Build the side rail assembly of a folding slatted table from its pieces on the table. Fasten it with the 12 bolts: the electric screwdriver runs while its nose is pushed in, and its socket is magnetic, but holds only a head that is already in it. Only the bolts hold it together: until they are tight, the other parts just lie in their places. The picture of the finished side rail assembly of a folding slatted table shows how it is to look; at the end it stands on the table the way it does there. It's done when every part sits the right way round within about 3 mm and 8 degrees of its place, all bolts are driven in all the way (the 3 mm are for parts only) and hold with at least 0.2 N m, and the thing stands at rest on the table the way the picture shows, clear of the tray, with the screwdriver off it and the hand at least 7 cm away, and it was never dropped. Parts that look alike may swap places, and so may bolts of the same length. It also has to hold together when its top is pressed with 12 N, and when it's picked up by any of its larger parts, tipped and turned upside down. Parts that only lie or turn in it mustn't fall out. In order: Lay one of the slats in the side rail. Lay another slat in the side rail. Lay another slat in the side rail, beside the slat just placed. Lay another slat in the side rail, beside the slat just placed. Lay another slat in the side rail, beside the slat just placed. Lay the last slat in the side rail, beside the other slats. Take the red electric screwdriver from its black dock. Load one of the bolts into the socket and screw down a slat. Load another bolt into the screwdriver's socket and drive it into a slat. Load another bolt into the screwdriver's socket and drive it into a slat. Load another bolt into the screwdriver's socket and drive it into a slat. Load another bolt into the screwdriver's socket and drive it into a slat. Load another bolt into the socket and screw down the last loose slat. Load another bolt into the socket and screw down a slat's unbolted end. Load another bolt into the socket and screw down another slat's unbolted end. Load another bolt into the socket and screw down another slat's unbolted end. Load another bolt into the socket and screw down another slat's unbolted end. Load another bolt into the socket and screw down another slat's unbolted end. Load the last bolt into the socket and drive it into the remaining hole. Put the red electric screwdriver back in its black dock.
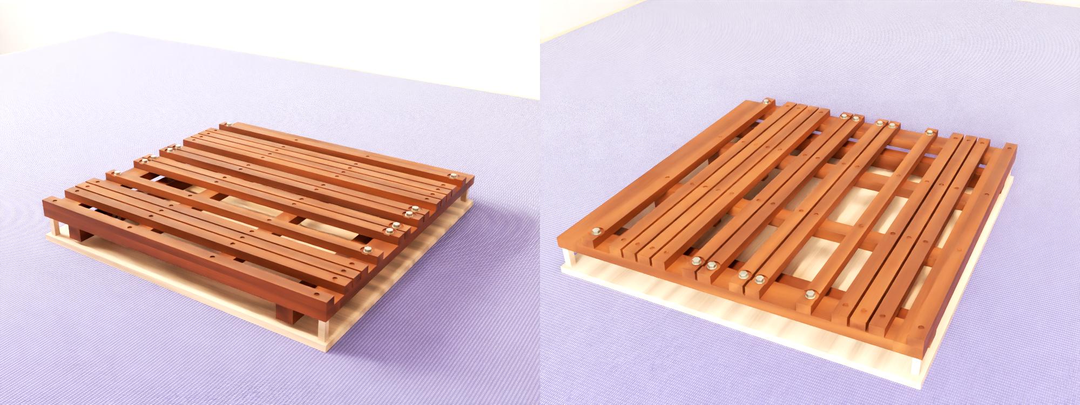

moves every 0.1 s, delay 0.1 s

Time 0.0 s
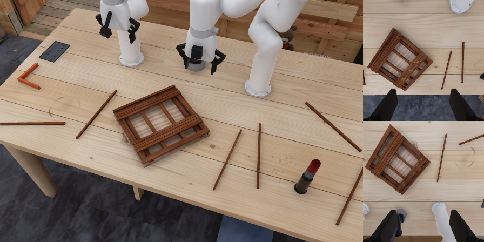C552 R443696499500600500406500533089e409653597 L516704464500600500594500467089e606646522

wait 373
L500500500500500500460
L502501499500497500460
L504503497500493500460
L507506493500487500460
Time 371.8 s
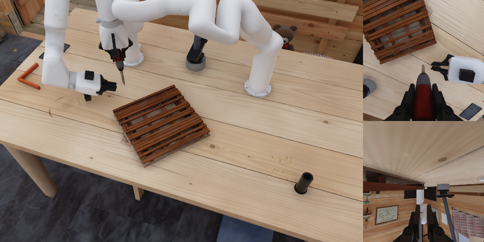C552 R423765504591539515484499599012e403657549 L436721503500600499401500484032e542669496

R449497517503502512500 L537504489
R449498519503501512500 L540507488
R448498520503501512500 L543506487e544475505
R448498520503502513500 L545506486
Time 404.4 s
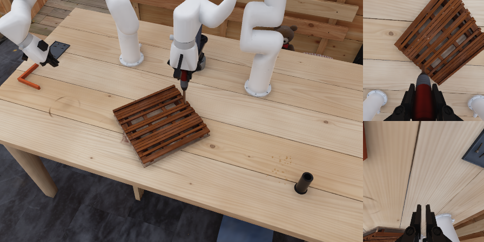C552 R349764544545588512504485599008e405652565 L502727479499600499404499527032e584650548

R475506535501503515500 L515508494
R477507536500503515500 L507503497500500500500
R478507539500504515500
R481507538500503515500
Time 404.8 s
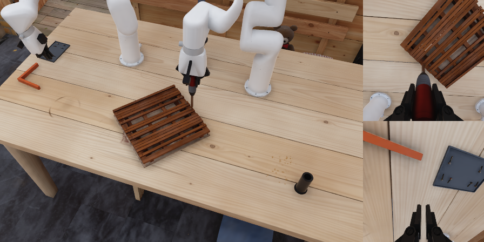C552 R335767562524597510513486598008e408650569 L511732477499600499404500527032e586651551

R484509539499503514500
R487510542499504515500
R491511542499504515500
R493512543499504515500
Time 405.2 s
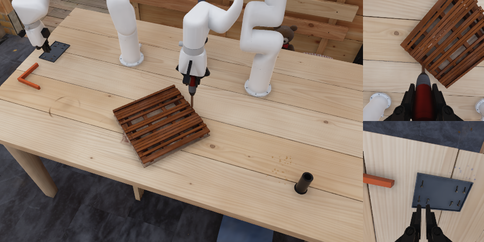C552 R328771580504600509521491597008e411649573 L510732477499600499404500527032e586651551

R496513544498504515500
R498512538498503513500
R500511533499503510500
R500507521499502507500
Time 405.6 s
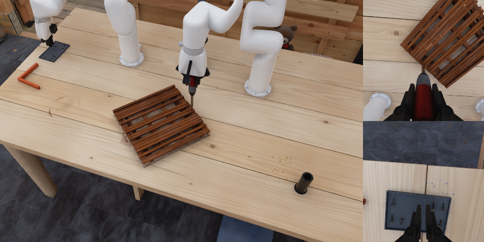C552 R326776597485599507527498596008e411649577 L510732477499600499404500527032e586651551

R501505512500501505500
R500502504
hold
hold
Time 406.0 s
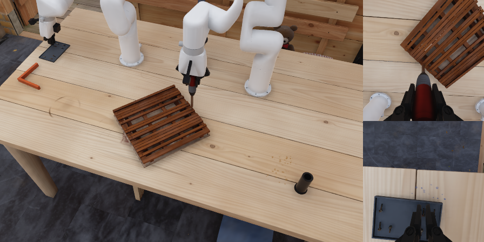C552 R326777602479598507528499596008e410649580 L510732477499600499404500527032e586651551

hold
R500500500
hold
hold
hold
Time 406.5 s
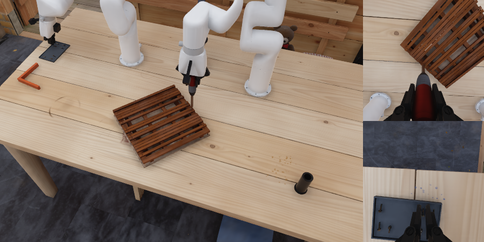C552 R326777602479598507528499596008e410649580 L510732477499600499404500527032e586651551

hold
hold
hold
hold
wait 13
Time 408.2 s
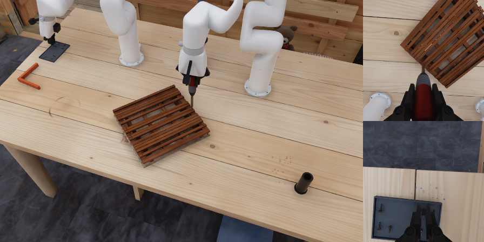C552 R326777602479598507528500596008e410649580 L510732477499600499404500527032e586651551

hold
hold
hold
hold
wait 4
